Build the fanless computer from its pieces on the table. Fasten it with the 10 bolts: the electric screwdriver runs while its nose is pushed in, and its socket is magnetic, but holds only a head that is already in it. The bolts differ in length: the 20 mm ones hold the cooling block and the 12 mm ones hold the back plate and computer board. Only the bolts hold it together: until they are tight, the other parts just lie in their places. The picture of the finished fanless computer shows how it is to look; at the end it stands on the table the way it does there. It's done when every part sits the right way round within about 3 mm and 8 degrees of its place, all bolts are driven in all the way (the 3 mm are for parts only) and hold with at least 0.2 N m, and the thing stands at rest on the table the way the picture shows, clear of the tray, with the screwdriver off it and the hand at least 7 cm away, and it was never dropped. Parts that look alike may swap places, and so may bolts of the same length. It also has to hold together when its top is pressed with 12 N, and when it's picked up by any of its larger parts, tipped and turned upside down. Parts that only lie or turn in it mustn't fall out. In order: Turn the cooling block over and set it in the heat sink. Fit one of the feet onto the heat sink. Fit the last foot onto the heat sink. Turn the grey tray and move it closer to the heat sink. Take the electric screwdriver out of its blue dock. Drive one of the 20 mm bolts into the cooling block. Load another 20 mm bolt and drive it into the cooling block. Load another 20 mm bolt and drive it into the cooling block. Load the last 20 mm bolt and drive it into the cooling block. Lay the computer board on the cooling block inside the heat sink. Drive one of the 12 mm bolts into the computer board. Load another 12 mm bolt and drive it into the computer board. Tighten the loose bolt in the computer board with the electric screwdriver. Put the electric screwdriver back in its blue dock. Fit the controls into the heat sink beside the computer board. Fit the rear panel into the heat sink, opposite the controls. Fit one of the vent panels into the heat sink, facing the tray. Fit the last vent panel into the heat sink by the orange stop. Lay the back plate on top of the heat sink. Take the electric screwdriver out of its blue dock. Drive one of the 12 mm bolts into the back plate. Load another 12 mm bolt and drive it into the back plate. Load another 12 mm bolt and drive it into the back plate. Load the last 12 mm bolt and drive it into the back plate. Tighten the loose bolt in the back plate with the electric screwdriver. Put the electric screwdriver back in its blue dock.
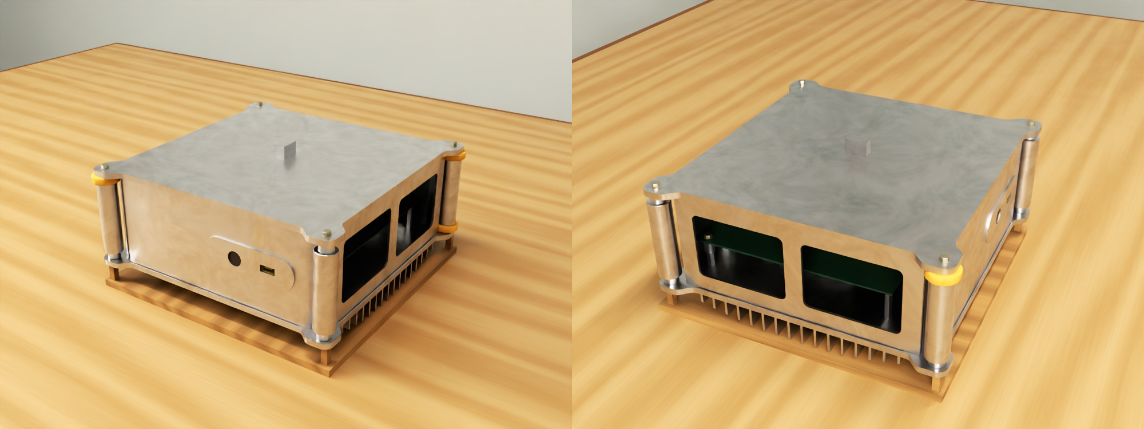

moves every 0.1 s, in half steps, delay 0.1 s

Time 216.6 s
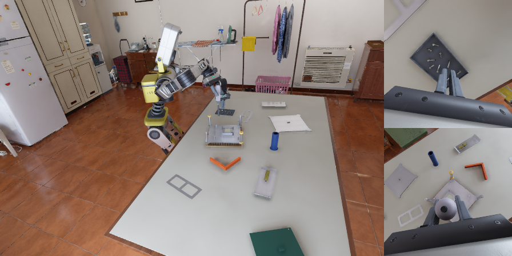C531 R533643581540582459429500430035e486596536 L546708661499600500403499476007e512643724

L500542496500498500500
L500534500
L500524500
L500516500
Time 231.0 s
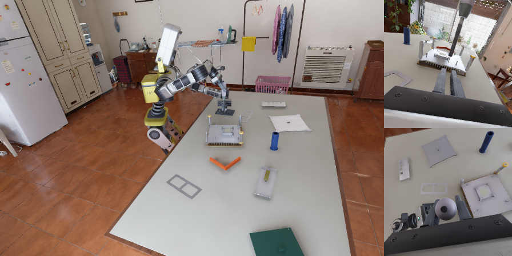C531 R548652622555582485473500404035e503597558 L546698635486509401401495514012e491679726

R509508405 L518488522540454542500
R510508409 L518488520534452539500
R509508419498500500500 L516492519527452536503e518418545
R507510427 L514494517523454532500
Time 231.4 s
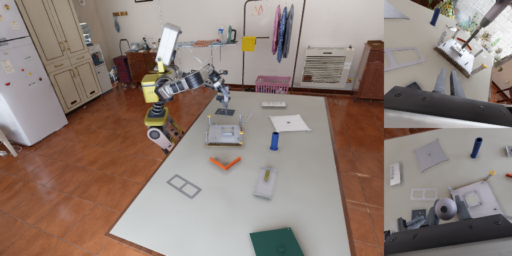C531 R550654600555582485474500404035e495602540 L550695642510540409410465474012e492666741

R508508431 L512496519521458530496e528410518
R508506431 L510500519523460532500
R506506433 L510504521523458534500
R507508429 L510510523528454538500
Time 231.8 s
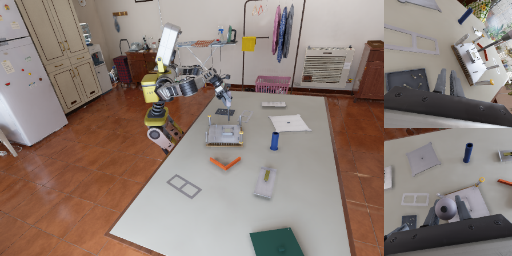C531 R552656584555582485474500403035e486607530 L553695646526559424433454441011e497647745

R509508425e452522464 L510516525532450545500
R508506435 L511520527533448549500
R504502455 L507524530533448551503
R502500478 L505528532535448551500
